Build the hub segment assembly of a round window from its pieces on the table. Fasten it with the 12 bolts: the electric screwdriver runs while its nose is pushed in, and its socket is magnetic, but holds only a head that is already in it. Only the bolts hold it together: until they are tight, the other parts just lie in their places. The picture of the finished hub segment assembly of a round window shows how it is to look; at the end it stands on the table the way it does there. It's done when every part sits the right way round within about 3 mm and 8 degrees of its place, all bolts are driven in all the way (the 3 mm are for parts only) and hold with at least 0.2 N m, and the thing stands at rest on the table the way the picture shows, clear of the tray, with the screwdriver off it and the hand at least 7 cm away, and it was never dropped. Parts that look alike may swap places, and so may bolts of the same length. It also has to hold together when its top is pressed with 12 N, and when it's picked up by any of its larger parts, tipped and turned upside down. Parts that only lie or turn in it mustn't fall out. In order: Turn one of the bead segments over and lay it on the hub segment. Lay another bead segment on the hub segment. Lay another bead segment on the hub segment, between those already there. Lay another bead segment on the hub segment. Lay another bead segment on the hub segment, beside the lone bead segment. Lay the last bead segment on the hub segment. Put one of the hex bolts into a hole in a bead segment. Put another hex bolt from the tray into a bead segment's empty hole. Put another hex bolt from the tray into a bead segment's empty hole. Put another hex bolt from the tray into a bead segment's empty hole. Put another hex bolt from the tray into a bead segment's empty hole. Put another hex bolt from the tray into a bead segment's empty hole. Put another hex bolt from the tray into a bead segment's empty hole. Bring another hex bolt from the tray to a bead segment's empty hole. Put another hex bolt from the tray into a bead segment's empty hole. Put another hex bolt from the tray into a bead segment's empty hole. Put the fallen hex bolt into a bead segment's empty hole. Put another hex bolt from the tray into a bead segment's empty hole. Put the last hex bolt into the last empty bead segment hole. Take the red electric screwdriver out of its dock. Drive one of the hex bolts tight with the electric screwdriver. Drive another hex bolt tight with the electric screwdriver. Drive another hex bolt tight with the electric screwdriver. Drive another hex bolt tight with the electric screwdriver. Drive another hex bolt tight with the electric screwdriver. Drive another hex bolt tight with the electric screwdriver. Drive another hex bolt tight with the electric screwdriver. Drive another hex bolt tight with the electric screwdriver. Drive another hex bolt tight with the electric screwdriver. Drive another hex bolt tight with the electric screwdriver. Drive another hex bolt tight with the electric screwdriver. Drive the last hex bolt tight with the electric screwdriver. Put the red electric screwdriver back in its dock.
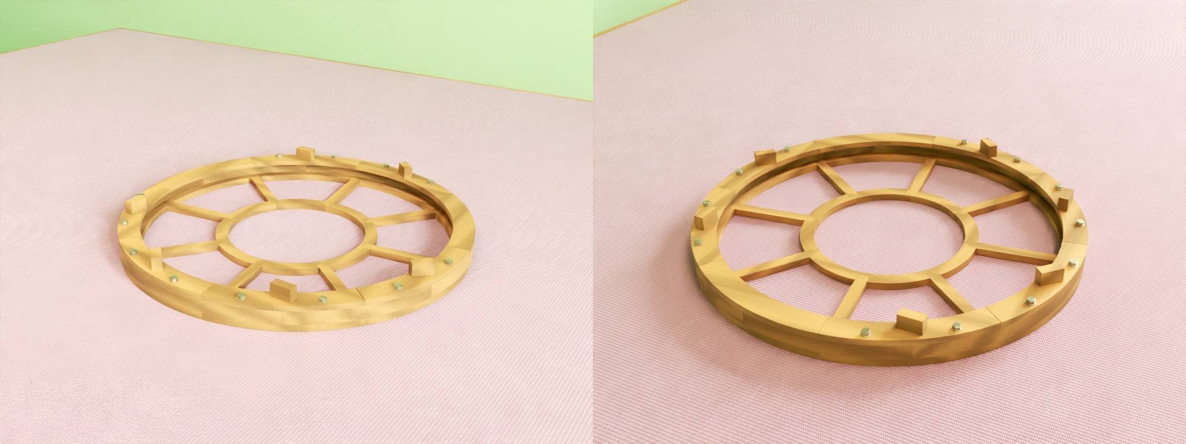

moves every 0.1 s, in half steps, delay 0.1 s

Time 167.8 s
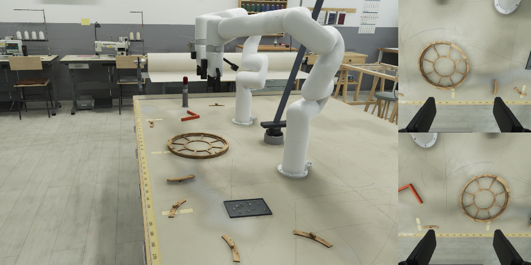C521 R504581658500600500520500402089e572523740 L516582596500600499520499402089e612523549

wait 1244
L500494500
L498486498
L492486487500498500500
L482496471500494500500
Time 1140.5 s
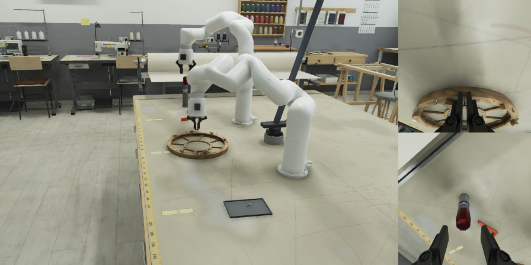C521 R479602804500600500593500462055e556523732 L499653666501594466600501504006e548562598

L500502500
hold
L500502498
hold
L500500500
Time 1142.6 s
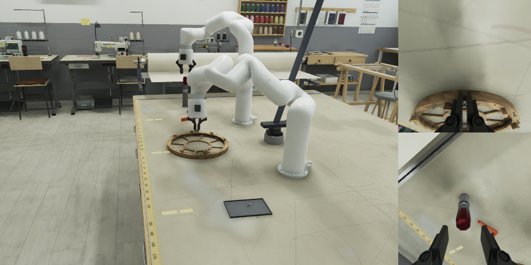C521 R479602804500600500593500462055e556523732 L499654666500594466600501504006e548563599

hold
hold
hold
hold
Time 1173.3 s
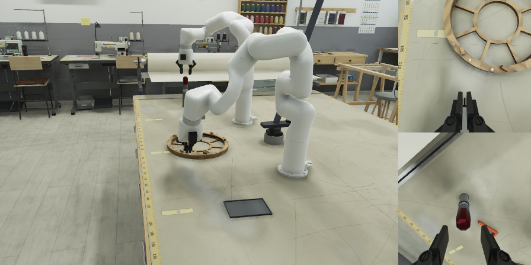C521 R479602804500600500593500462055e556523732 L489643573492594533598501520006e580525556

L493502584480532499500
L500502587480532501500
L507502586480530501500
L509500586479530503500
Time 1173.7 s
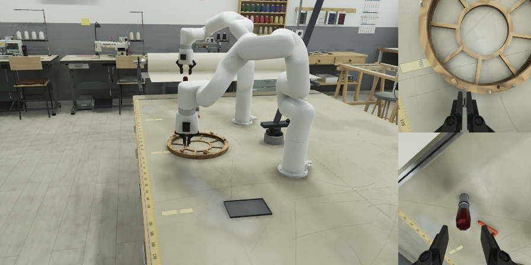C521 R479602804500600500593500462055e556523732 L488643592501598519600501494006e575527560

L511502586479528505500
L515504587479526505500
L516502589479522505500
L521502586477516507500
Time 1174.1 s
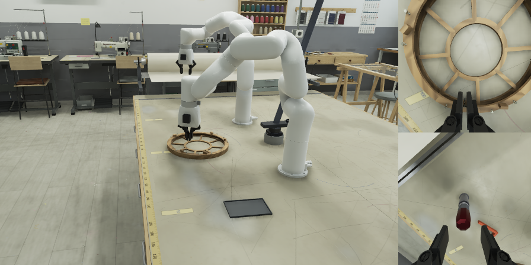C521 R479602804500600500593500462055e556523732 L490643610500600504596501473006e571529566

L526504588477510509500
L534506593477504509500
L536504592477500509500
L538504592477500509500
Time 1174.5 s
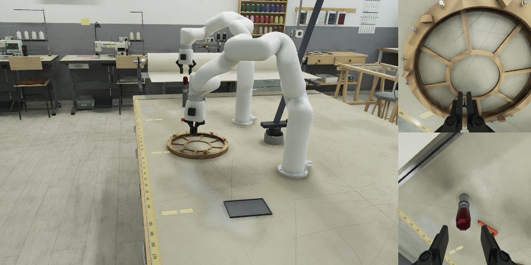C521 R479602804500600500593500462055e556523732 L496644629495599487594501466006e568532574

L541506588476500511500
L543510585474500511500
L547512585475500509500
L546512575475500509500
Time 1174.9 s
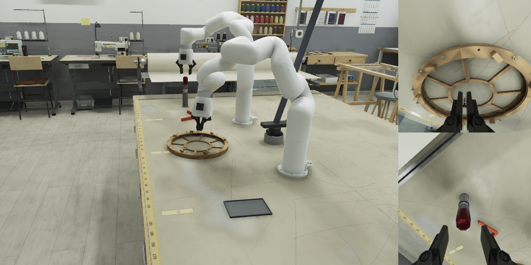C521 R479602804500600500593500462055e556523732 L504646648488595470594501466006e565538587

L540514560479500509500
L536516547483500508500
L524518531487500504500
L516516518
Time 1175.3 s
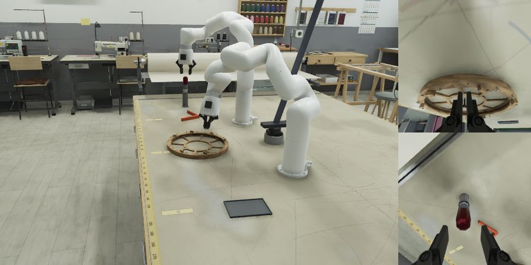C521 R479602804500600500593500462055e556523732 L513649661482588456594502466006e564547601

L507512509
hold
L502504502
hold
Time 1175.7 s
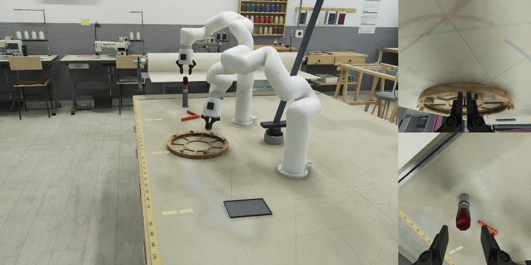C521 R479602804500600500593500462055e556523732 L515651664482587453594501466006e564550605

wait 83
L500502500
L500504498
L500506498
L500506500
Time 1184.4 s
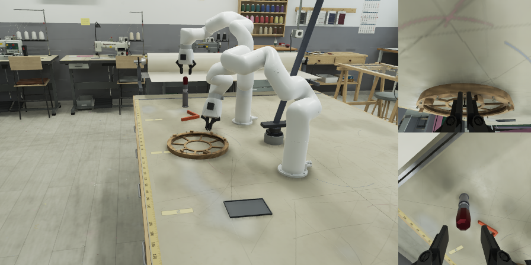C521 R479602804500600500593500462055e556523732 L515652664482587454594501466006e564550605

L500506500
hold
L500502500
L500504500
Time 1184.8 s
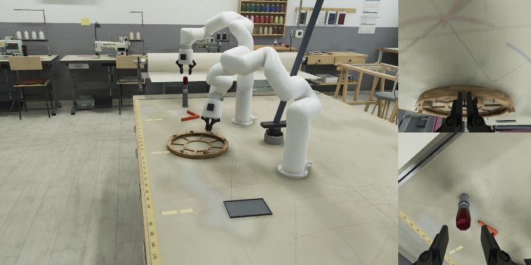C521 R479602804500600500593500462055e556523732 L515653664482587454594501466006e564550605

hold
L500502500
hold
L500502500
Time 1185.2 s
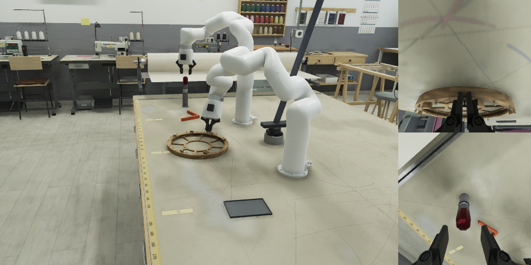C521 R479602804500600500593500462055e556523732 L515654664482587454594501466006e564551605

hold
hold
hold
hold
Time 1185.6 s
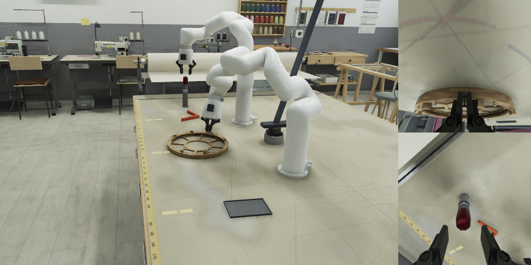C521 R479602804500600500593500462055e556523732 L515654664482587454594501466006e564551605

L500502500
hold
hold
L500500500
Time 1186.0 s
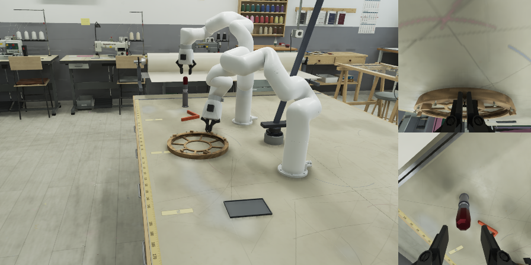C521 R479602804500600500593500462055e556523732 L515654664482587454594501466006e563551605

L500502500
L500504500
hold
hold
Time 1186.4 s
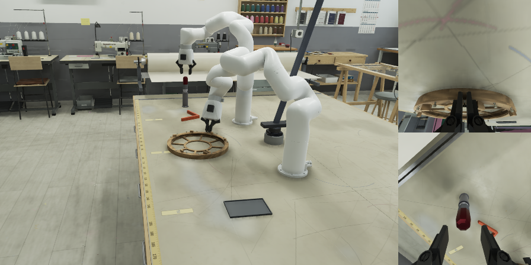C521 R479602804500600500593500462055e556523732 L515655664482587454594501466006e563551605

hold
hold
hold
hold
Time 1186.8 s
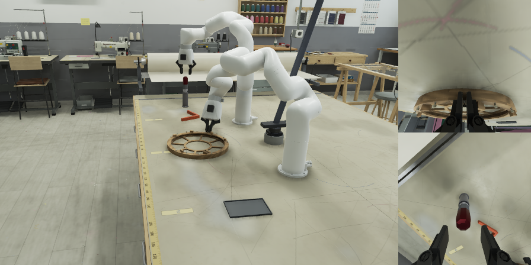C521 R479602804500600500593500462055e556523732 L515655664482587454594501466006e563551605

hold
hold
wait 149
L500500500500500500514
R500512500 L500500500500500500506
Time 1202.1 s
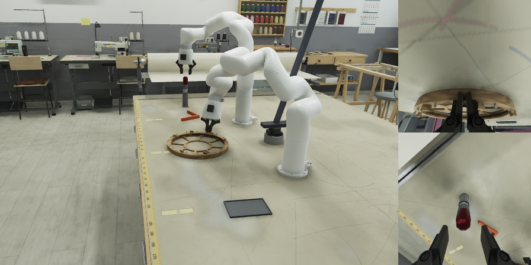C521 R479602804500600500593500462055e556523732 L515655664482587454594501466006e563551605

R498528502
R498540502 L500492500
R498542502502502498500 L500484498
R500540502 L497468496502502500500
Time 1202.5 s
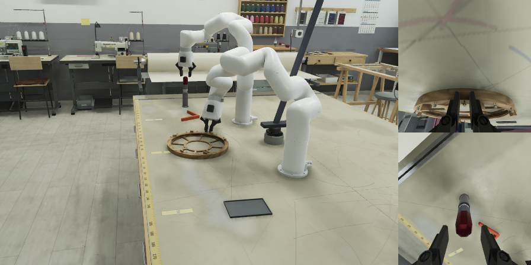C521 R479607804500600500593500462055e555523732 L515654664482587453594501466012e563551605

R498540498 L491458491504502499500
R500532500 L478450481515506492500
R502532500 L468450469528512486500
R500526502 L456454456539514481500
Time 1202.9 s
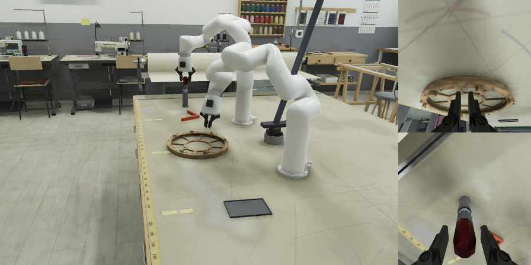C521 R479615804501600501592499461055e552524733 L514646662482589458593501463012e565545600

R500518500 L458464450543518478500
R498510500 L455474442544518476500
R500508500500500500460 L455480442544518476496
R500504500500500500460 L456488440544518472500
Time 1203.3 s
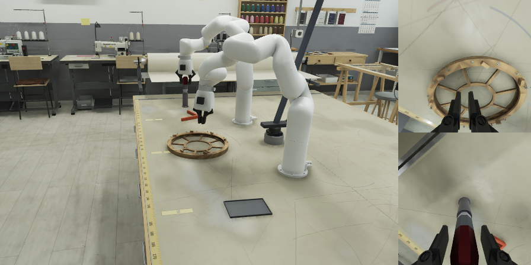C521 R479620804501600501592499461055e550524733 L504638652493599487588500452012e567534581

R500500500500500500460 L459492442544518470500
R500498500500500500460 L456498438545518468500
R500498500500500502460 L458504438543518467500
R500500500500500502465 L464514439541520465500
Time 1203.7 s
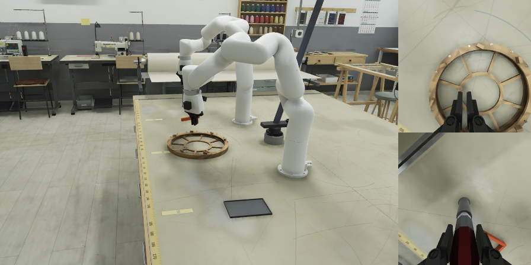C521 R479620804501600500592499461035e550525733 L495635639513597518580500440007e564533567

L464520439541518465500
L470536441537518465500
L474544450533516466500
L483554461524512473500
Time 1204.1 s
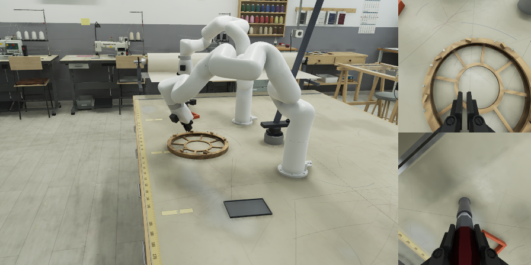C521 R479620804500600500592500461032e550524733 L488639627539583540571500430007e550544555

L489554474515508482500
L497540494509506491500
L501530496
L496512499
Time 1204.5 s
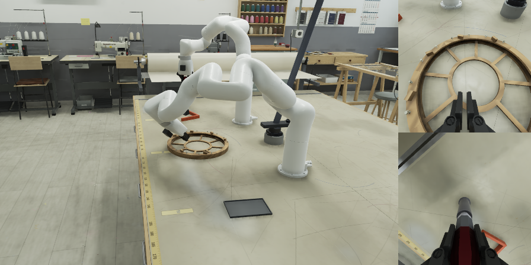C521 R479620804500600500592500461032e550524733 L486650621553571546566499425007e540559550

L500506502
hold
hold
hold
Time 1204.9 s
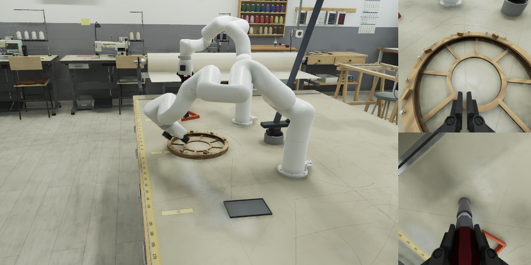C521 R479620804501600500592500461032e550524733 L485652621553571547566500425007e539560550

hold
hold
hold
hold
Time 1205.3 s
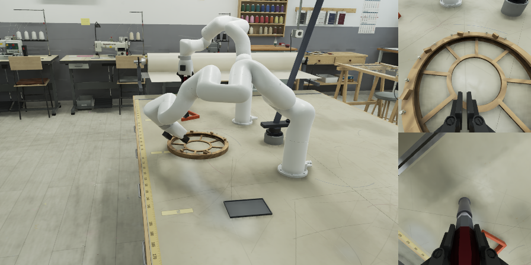C521 R479620804501600500592500461032e550524733 L485652621553571547566500425007e539560550

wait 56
Le495516475
Le493536451
Le492548440
L500498502500500500500e494556443
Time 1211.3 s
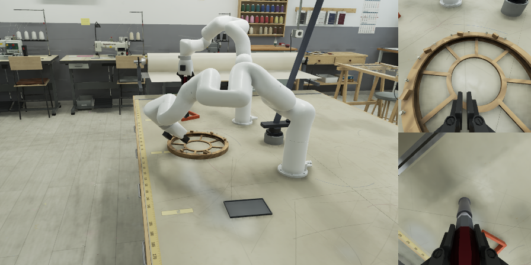C521 R479620804500600500592500461032e550524733 L486652621553571547566500425007e538563545

Le493564447
Le494570451
Le497576459
Le499582466
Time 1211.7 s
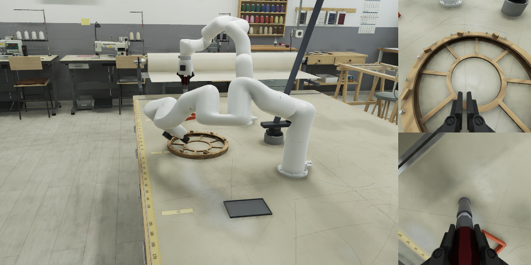C521 R479620804500600500592500461032e550524733 L485652621553571547566500425007e537576534

Le499576476
hold
hold
L500498502
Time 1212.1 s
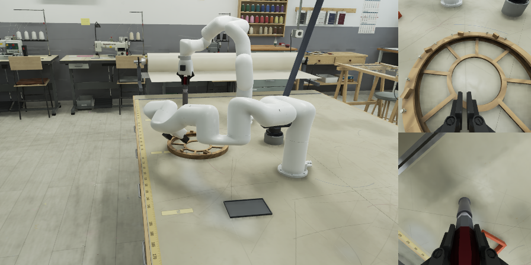C521 R479620804501600500592500461032e550524733 L485652621553571547567500426007e537590528

hold
hold
R500500500500500500500
hold
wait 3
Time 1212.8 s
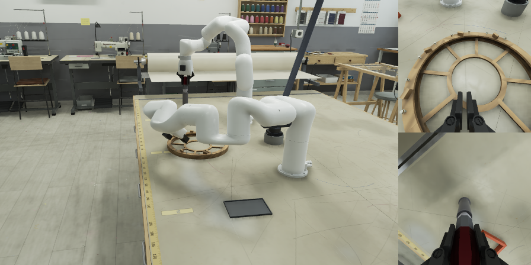C521 R479620804501600500592500461032e550524733 L485652621553571547566500425007e537590529

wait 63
R500492500 L500504500
R500482500 L502510500
R498462500 L502514498e501514496
R498442502 L502512498
R496420501 L500510498
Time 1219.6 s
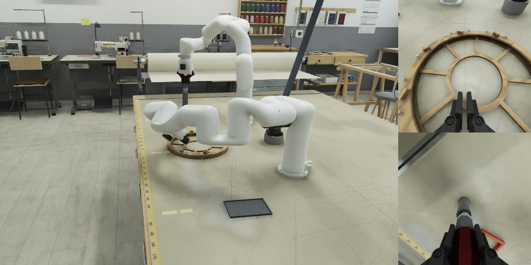C521 R479617804501600500592499461032e551524733 L486653621553571547566500425007e537591528

R498410498 L500508500
R499400496 L500510500
R503400490 L500506500
R515424462500496500500 L500506500
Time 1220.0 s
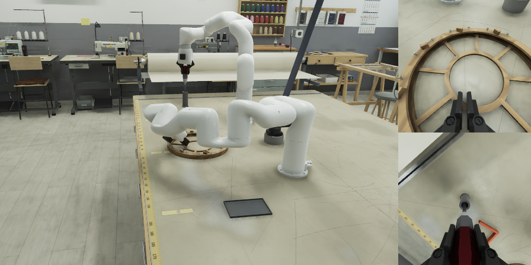C521 R478599804500600501592500461032e556523732 L486655621553571547566500425007e537593528

R528456427500488500500 L500508500
R536484410500484498500 L500508500
R539488408500482500500 L502510498
R539492402498480500500 L502512498
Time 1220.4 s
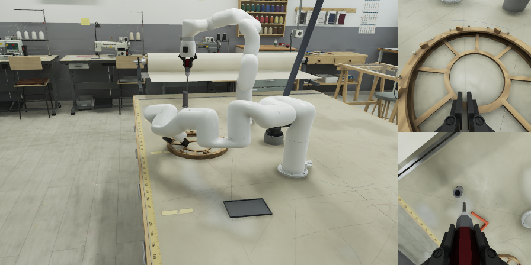C521 R484588791500600501595500468032e571521729 L486656621553571547566500425007e537593528

R537492402498480500500 L502514498
R538494400498480498500
R538496400500480498500
R535494402500480500500
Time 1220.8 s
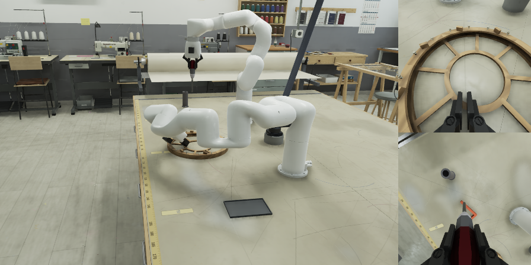C521 R492587770500600501598500482032e590524727 L486656621553570547566500425007e537593528

R535494406498482500500
R533496406498482500500
R531502401498480500500
R531502401498480500500e545526512
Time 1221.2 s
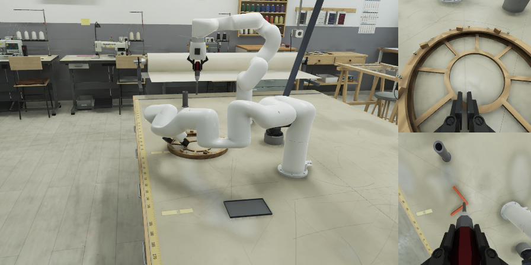C521 R500586749500600501600500496032e604529725 L486656621553570547566500425007e537593528

R530498399498478500500
R527496401500478500500
R527500401500480498500
R524502398498480498500
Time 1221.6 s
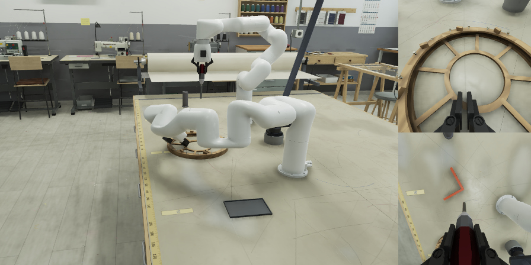C521 R506587728500600501599500512032e612535728 L486656621553570547566500425007e537593528

R520502398498478500500
R516502399498478500500
R514504399498480500500e485492518
R514504397498478500500
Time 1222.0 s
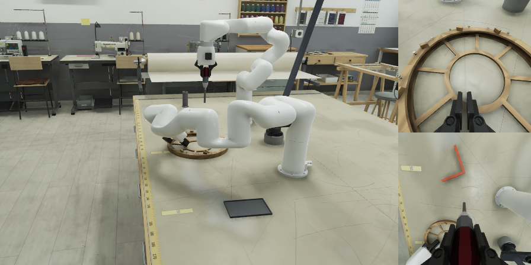C521 R511588707500600501596500527032e614536730 L486656621553570547566500425007e537593528

R514504399498478500500
R512506397498478500500
R509506400498478500500
R503504400498478500500
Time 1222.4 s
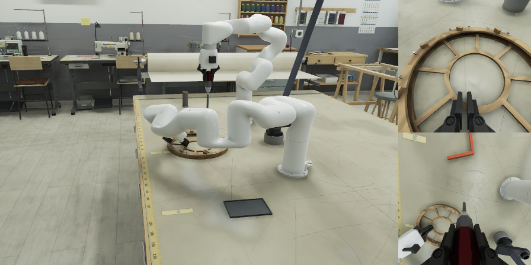C521 R514589685500600501591499542032e609533733 L486656621553570547566500425007e537593528

R502508395500478500500
R500510395500478500500
R497508401498478502500
R495508400498478500500
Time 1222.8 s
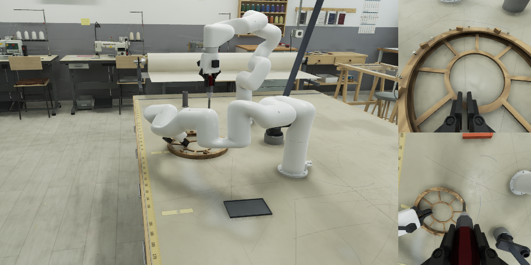C521 R515591663500600501582499557032e598527729 L486656621553570547566500425007e537593528

R492510396498478500500
R489512400498480500500
R487512403498480502500
R483510403498478502500
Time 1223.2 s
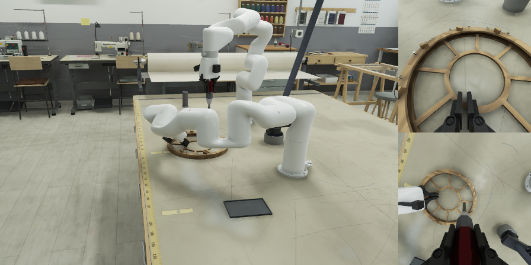C521 R514594641501600501572499569032e583522722 L486656621553570547566500425007e537593528

R481510401500478500500
R483512401500480500500
R485520401498478500500
R483524405498478502500
